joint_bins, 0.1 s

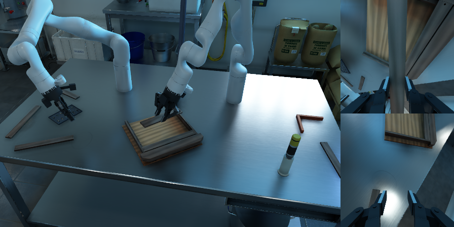R joints -51 56 -64 79 25 71 123, 565 -396 170, 0 41 -91, 76 59 27, 44. L joints 21 30 -8 97 -22 39 19, 498 2 179, 9 -39 -91, 53 80 -29, 30. Camera 1415 219 914, -78 -15 -61, -19 98 0

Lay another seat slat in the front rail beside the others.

132 126 136 126 135 128 123 133 140 130 135 125 141 132 120 62
